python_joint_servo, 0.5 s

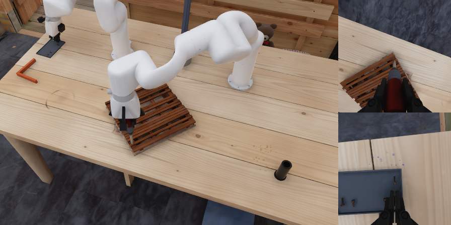R joints -84 5 -4 154 -14 9 -158, 82 -729 38, -3 -22 -98, -99 11 1, 2. L joints 10 45 40 64 -28 78 66, 610 -30 204, 2 0 -100, 33 -94 1, 32. Camera 1209 348 1122, -59 -21 -78, -32 95 -1
right.servo_j([-1.471, 0.091, -0.062, 2.682, -0.237, 0.156, -2.761])
right.gripper.move(0.002)
left.servo_j([0.178, 0.790, 0.700, 1.123, -0.492, 1.368, 1.152])
left.gripper.move(0.032)

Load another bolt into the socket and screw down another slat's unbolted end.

right.servo_j([-1.364, 0.017, 0.025, 2.575, -0.213, 0.500, -2.678])
right.gripper.move(0.000)
left.servo_j([0.173, 0.791, 0.700, 1.141, -0.493, 1.351, 1.156])
left.gripper.move(0.000)
